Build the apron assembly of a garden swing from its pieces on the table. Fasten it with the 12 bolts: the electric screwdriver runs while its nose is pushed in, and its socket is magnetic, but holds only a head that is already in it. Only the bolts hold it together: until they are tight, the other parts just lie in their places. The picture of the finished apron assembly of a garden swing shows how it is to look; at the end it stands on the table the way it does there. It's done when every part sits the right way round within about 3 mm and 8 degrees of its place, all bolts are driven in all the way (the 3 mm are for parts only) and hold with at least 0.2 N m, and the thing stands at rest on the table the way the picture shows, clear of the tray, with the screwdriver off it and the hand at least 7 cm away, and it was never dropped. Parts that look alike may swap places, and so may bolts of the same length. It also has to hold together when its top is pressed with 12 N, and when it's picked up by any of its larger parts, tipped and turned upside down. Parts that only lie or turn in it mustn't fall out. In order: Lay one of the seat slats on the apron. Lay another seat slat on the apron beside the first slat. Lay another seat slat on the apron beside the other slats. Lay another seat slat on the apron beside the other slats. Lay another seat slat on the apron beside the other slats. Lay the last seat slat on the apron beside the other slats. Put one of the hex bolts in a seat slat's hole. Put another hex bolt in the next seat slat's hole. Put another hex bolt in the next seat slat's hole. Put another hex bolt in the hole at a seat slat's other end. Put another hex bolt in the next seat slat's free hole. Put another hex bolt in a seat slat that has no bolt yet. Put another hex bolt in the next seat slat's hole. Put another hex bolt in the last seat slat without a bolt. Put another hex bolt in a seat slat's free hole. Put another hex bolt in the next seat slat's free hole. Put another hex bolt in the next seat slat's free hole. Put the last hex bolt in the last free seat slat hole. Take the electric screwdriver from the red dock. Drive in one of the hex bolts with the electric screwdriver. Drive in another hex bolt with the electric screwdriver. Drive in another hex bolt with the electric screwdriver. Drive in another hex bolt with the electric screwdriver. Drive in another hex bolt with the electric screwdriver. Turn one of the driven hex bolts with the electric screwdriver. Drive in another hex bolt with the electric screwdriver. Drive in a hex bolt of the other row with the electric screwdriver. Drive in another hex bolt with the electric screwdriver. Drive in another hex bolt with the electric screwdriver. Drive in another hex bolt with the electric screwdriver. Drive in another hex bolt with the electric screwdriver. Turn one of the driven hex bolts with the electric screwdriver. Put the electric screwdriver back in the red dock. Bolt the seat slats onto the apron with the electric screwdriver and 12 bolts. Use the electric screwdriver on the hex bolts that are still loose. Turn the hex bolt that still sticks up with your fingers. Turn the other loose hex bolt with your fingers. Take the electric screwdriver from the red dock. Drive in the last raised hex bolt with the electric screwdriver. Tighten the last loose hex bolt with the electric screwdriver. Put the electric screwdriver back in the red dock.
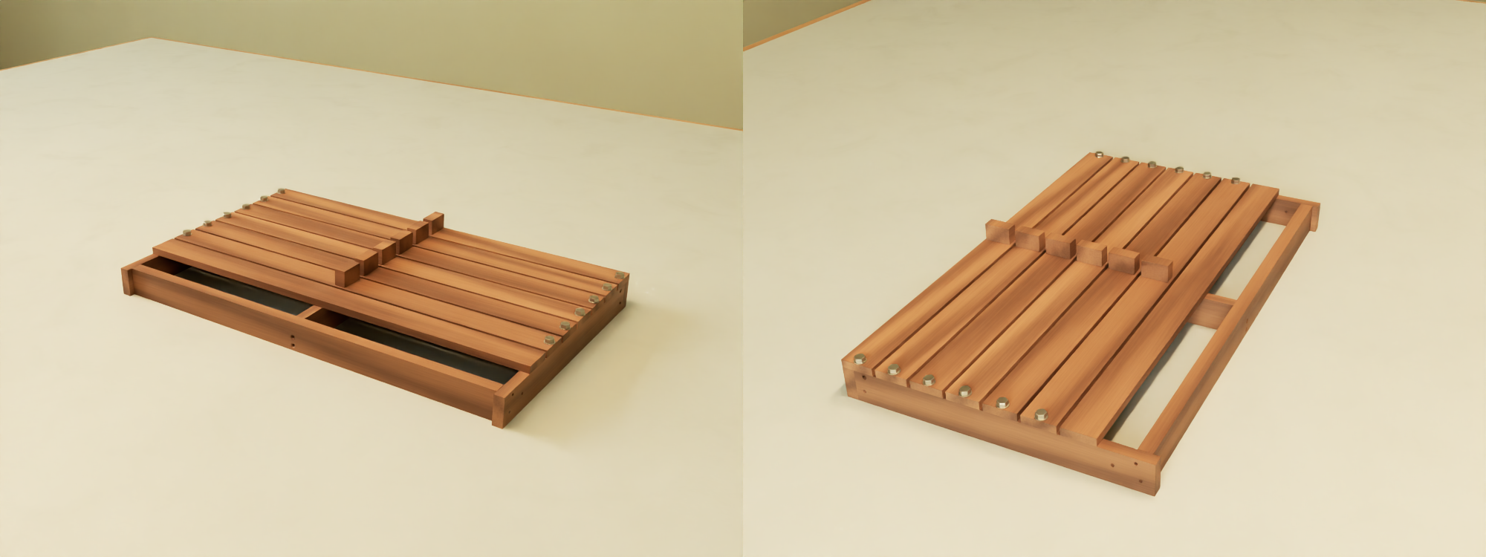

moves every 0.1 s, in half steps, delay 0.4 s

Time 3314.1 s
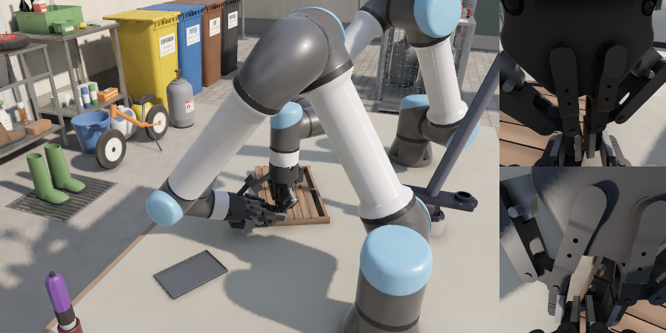C528 R520663488498600500453500588005 L518662488590534527529500404033

hold
hold
hold
hold
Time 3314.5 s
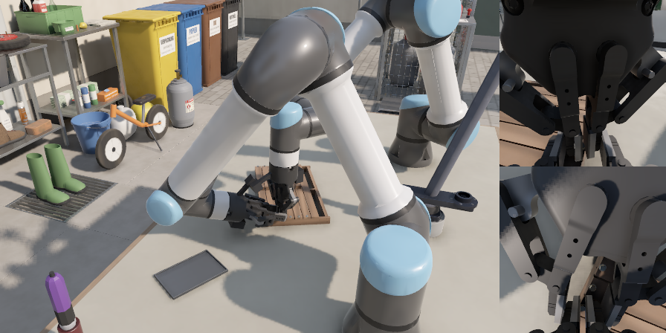C528 R520663488498600500453500588005 L518662488590534527529500404033

hold
hold
hold
hold
